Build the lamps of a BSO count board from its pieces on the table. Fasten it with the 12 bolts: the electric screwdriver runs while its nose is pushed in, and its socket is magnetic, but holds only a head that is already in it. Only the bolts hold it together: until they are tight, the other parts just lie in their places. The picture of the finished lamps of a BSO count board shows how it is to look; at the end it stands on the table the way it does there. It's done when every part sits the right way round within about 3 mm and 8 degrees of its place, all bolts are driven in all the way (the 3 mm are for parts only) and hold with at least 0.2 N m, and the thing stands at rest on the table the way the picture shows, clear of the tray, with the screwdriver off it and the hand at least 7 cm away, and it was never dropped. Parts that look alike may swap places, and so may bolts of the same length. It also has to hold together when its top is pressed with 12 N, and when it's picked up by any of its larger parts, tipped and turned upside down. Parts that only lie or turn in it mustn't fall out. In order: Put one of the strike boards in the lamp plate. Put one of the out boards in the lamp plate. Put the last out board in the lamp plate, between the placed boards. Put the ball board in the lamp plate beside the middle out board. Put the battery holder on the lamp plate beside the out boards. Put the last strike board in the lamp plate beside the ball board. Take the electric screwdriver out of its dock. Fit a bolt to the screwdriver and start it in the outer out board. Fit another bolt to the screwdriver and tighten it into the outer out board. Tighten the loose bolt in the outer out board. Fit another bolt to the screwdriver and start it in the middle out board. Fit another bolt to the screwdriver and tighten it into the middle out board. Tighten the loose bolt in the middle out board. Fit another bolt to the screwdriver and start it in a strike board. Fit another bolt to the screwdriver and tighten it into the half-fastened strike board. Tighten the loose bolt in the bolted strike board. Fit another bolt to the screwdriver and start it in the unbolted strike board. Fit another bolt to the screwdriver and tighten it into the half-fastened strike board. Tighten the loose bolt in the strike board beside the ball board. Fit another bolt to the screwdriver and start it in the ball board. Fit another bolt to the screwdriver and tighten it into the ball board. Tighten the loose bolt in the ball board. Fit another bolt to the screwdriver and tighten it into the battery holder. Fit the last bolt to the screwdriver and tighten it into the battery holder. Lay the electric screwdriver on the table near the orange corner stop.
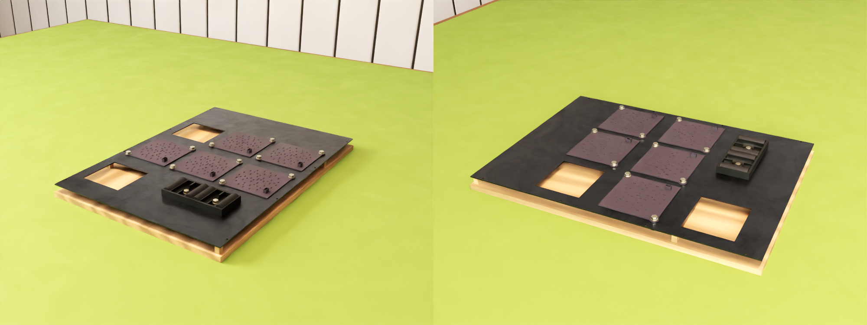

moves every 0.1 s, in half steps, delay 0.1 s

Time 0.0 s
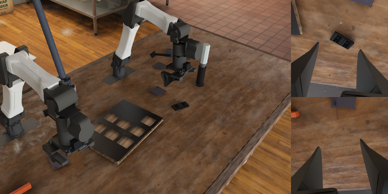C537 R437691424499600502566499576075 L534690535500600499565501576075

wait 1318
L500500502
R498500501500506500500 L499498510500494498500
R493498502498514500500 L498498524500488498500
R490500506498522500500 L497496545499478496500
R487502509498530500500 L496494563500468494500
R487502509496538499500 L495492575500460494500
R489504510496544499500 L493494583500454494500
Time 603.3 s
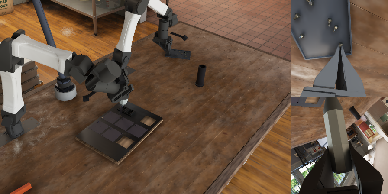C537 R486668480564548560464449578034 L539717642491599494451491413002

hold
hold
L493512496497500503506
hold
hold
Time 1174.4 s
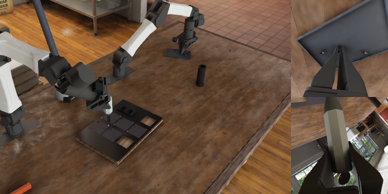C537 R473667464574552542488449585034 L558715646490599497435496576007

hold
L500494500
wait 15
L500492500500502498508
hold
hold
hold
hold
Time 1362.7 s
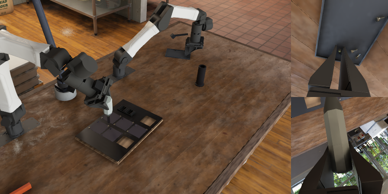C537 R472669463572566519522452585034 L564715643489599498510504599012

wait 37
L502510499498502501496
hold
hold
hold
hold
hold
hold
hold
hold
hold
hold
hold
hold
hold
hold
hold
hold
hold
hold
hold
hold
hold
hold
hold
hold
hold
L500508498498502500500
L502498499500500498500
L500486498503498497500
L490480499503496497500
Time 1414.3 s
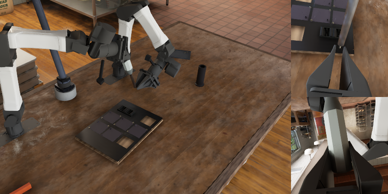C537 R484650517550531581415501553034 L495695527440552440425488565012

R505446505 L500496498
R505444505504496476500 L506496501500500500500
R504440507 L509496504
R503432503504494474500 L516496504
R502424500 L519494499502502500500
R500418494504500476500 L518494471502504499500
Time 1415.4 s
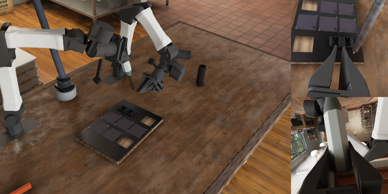C537 R484649511557535574421498562034 L498694512436553444429488569012

R510432438497538489500 L493526366497514503500
R510438437496540491500 L496530379499512506500
R510440437496540491500 L498526404500510506500
R509444434496540491500 L498520434500506506500
R507452432496540491500 L498512460499504504500
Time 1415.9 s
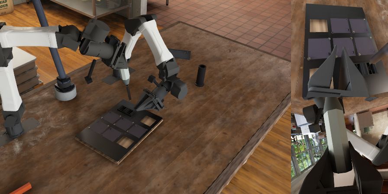C537 R484651496572548551446493584034 L497699487430551451437486576012

R507460432496540493500 L500508477
R510466430496542493500
R511470431494542492500
R512474435494542490500 L500500492
R515478440494540490500
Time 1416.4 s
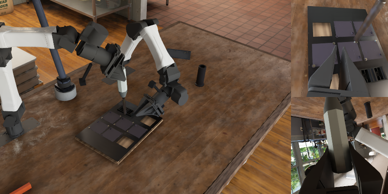C537 R484656483577557527471493596034 L497700485429551452437486577012

R518476455495534486500
R520470470494528482500
R523470483495522480500
R523470489495518478500
R523466498498512477500
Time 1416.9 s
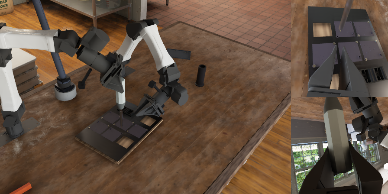C537 R484663475577563506495497600034 L497699485429551452437486577012

R524458502498508477500
hold
R524444502
hold
hold
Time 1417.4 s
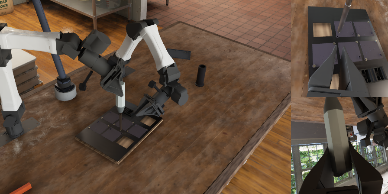C537 R484665475577564503498498600034 L497699485429551452437486577012

hold
hold
hold
hold
hold
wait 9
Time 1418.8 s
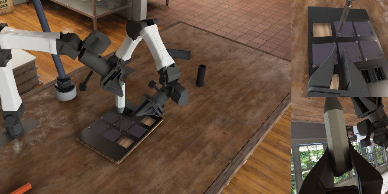C537 R484665475577564503498498600034 L497699485429551452437486577012

hold
hold
hold
hold
hold
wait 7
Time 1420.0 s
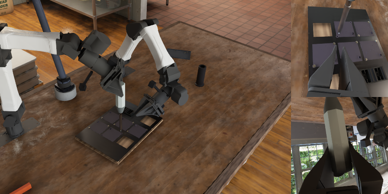C537 R484665475577564503498498600034 L497699485429551452437486577012

hold
hold
hold
hold
hold
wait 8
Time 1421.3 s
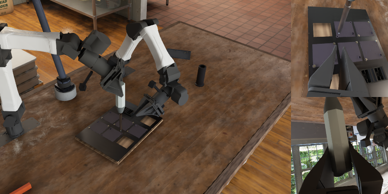C537 R484665475577564503498498600034 L497699485429551452437486577012

hold
hold
hold
hold
hold
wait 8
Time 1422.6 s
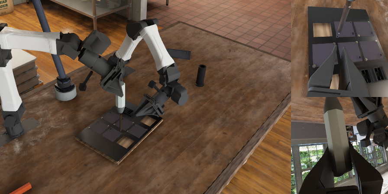C537 R484665475577564503498498600034 L497699485429551452437486577012

hold
hold
hold
hold
hold
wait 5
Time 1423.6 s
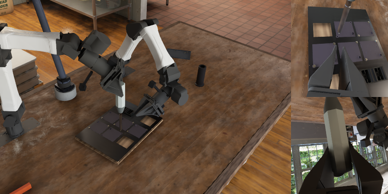C537 R484665475577564503498498600034 L497699485429551452437486577012

hold
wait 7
R525442500
R527446499
R527450499500500475500
R527454501
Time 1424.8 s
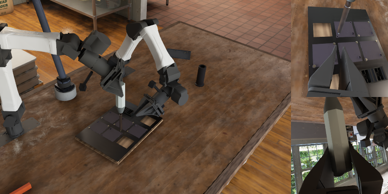C537 R484666475577564503498498600034 L497699485429551452437486577012

R526458503
R527460501500502477500
R527460501
R527458501
R527460501
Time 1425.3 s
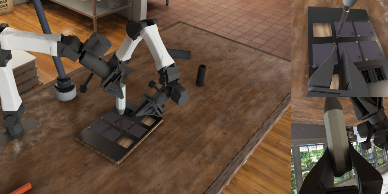C537 R484668475577564503498498600034 L497699485429551452437486577012

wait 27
R525452500
hold
hold
hold
hold
hold
hold
hold
hold
hold
hold
hold
hold
hold
hold
hold
hold
hold
hold
hold
hold
hold
hold
hold
hold
hold
R525446500500500475500
R525444500
R526446503
R526450503
R525454500500500477500
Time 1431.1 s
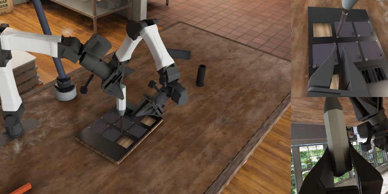C537 R484669475577564503498498600034 L497699485429551452437486577012

R525458500499500479500
R524458502
R522462502499500479500
R522464502501500482500
R520464501
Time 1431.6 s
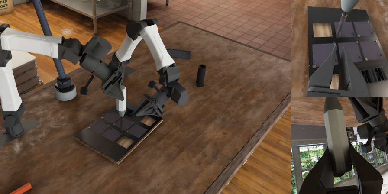C537 R484670475577564503498498600034 L497699485429551452437486577012

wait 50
R520466501
R515478500499500487500
R508494500499500496500
R494522499500500506500
R480552499501502519500
R465576499501502529500
R453594498502502540500
R449600499502500542500
R446602501502500542500
R444600500
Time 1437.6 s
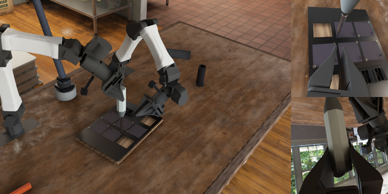C537 R484671474576565502499498600034 L497699485429551452437486577012

hold
hold
R446598501
R447596499
R449594499502502540500
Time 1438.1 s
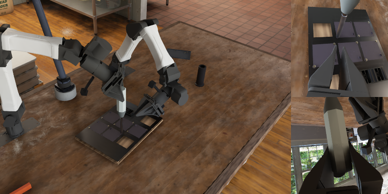C537 R484671474576565502499498600034 L497699485429551452437486577012

R459580500502500533500
R469562498503500528500
R484536500502500517500
R498510501502500507500
R504496501502500500500
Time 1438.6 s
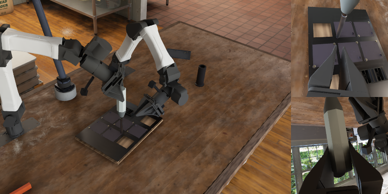C537 R484671475576565503498498600034 L497699485429551452437486577012

R508486500501500496500
R510484501
hold
hold
R509484498501500494500
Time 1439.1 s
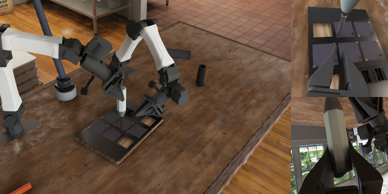C537 R485670475576565503498498600034 L497699485429551452437486577012

hold
hold
hold
hold
hold
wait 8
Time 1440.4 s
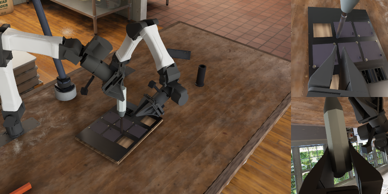C537 R485670475576565503498497600034 L497699485429551451437486577012

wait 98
R508486500500500494500
R506486500
R505488497499500496500
R502492499499500498500
R501496494502500499500
R500500485508502502500
R498504475516502502500
R499506463522502502500
R501506449529502501500
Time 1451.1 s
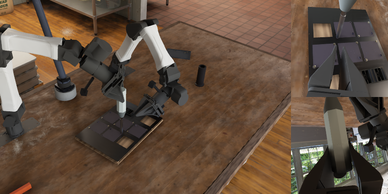C537 R485670471576564507499490600034 L497699485429551451438486577012

R504506437533502498500
R508506430536502497500
R511506426536502495500
R514504429533502492500
R515502432529502491500
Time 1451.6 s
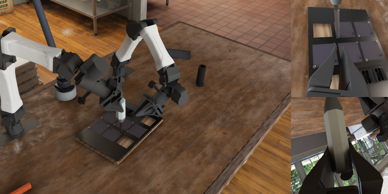C537 R485672460577559525499463593034 L497699485429551452438486577012

R513492448523502489500
R514480462518500488500
R514464479510498486500
R513448491504496483500
R513434497503494482500
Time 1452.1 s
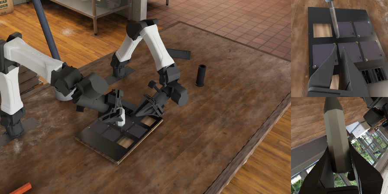C537 R484673454577555533499450586034 L497699485429551452438486577012

R514424502
R516422504501494482500
R516426504
hold
hold
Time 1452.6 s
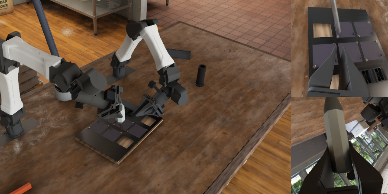C537 R484668454577554533499449586034 L497699485429551451438486577012

R514450503
hold
hold
hold
hold
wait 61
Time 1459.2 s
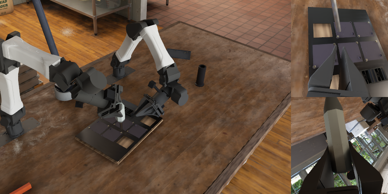C537 R484667454577554533499449586034 L498699485429551451437486577012

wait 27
L504500501500498500500
L511498515499494496500
L516496535501492490500
L524492566502486484500
L535488589501482480500
L538486609504478476500
L536490619506478477500
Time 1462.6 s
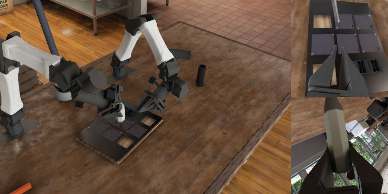C537 R484667454577554533499449586034 L502699496438557446430491571012

L529492629509478480500
L526496634513478483500
L525494636515478483500
L527494635515478483500
L528492631515478483500
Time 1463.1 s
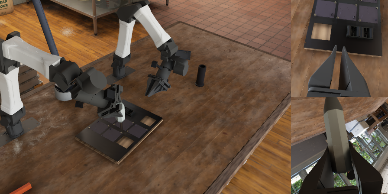C537 R484667454577554533499449586034 L509698522457569441418497557012

L527494631515480483500
L527496631516480486500
L529496629516480486500
L531496630518480488500
L534496626517482490500
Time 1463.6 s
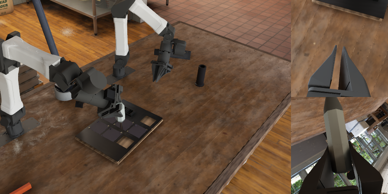C537 R484667454577554533499449586034 L517697548476579443409503542012

L536498625517482490500
L539504623517482492500
L538510625518482494500
L540512626519482497500
L542510626519482497500
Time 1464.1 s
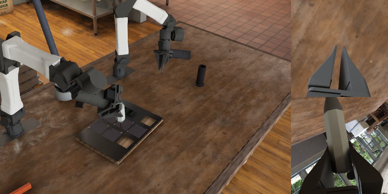C537 R484667454577554533499449586034 L524698574489586451404504529012

L544508627519482497500
L544510629521482497500
L545514629523480500500
L544518629522480502500
L544520627522480504500
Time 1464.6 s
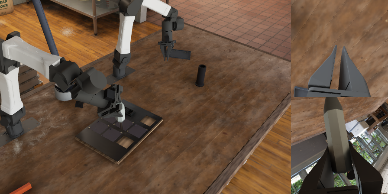C537 R484667454577554533499449586034 L533700600496593464401502515012

L544520627521480505500
L545522631521480505500
L543522631521478507500
L541524630520478509500
L539524630520478511500
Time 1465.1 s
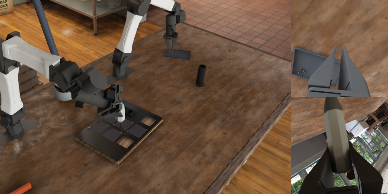C537 R484667454577554533499449586034 L542703627497597478400497501012

L536526625520480511500
L530530615518480511500
L525534597516482510500
L519540571515484508500
L511542544511488507500
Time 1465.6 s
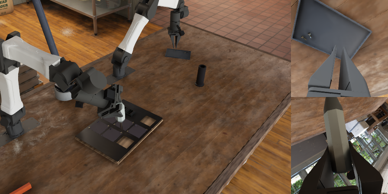C537 R484667454577554533499449586034 L549709650493599491401492488012

L504538517506492508500
L500530506
hold
hold
hold
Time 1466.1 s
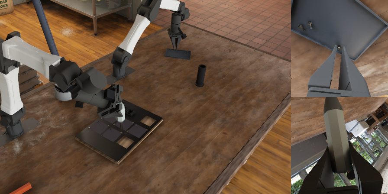C537 R484667454577554533499449586034 L550713653491599495402490484012

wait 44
L498508500
L500508500500498500500
L500512498
L501518494500498502500
L499520496
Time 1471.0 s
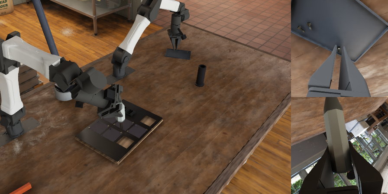C537 R484667454577554533498449586034 L550715653490599494402490483012

L501520496
L501520496
L501518496
L501516496499500504500
hold
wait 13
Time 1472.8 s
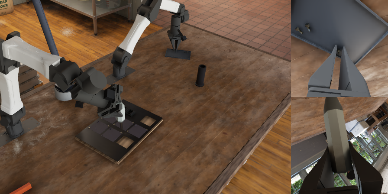C537 R484667454577554533498449586034 L550716653491599495402490483012

hold
hold
hold
hold
hold
hold
hold
hold
hold
hold
hold
hold
hold
hold
hold
hold
hold
L501516494499500504496
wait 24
L501512496500500502500
L502498499500500500500
L502484499502500499500
L501480490
L501478482502500499500
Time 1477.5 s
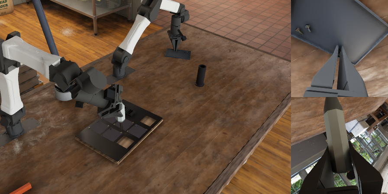C537 R484667453577554533498449586034 L550716653490599494402489483007

L500480477
L500486477503500497500
L502496484
L501504490
L501508494500500498500
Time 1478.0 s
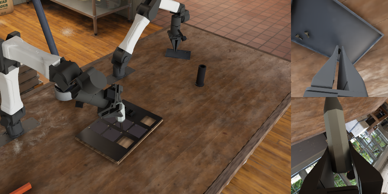C537 R484667454577554533498449586034 L550715649490599495402490483007

L501506494
L503502495
hold
L501502496500500500500
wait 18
L503502497500500500508
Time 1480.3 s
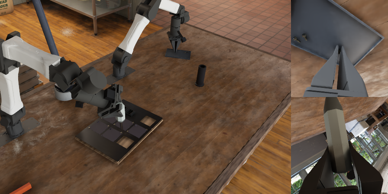C537 R484667453577554533498449586034 L550716649491599495402490483007

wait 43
L501500496
L502494499500500500500
L504486501502498499500
L505480503502496499500
L505474503503496497500
L504472509503492497500
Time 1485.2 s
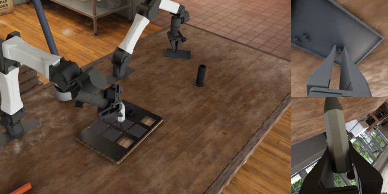C537 R484667453578554533498449586034 L550715649491599495402490482015

L500472515505488497503
L497474520505482497500
L494480523504478499500
L494482523504478499500
L497486520504482499503
